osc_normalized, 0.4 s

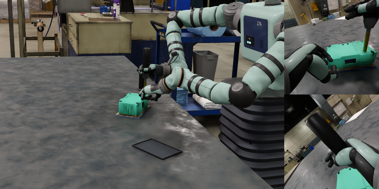R 513 -193 182, 71 71 -2, 71 -71 -2, 0, tips 14 58 90, 18 35 101, 4 29 100. L 495 -118 74, -3 -58 -81, -97 20 -10, 5, tips 14 -27 91, 15 -52 91, 5 -37 63. Base. Camera 944 1467 566, -25 -93 -27, -97 25 3

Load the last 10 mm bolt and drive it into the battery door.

[0.000, 0.000, 0.000, 0.000, 0.000, 0.000, 1.00, 0.000, 0.000, 0.000, 0.000, 0.000, 0.000, 0.000, 0.000, 0.000, 0.000, 0.000, 0.000, 0.000, 0.000, 0.000, 0.89, 0.000, 0.000, 0.000, 0.000, 0.000, 0.000, 0.000, 0.000, 0.000, 0.000, 0.000, 0.000]
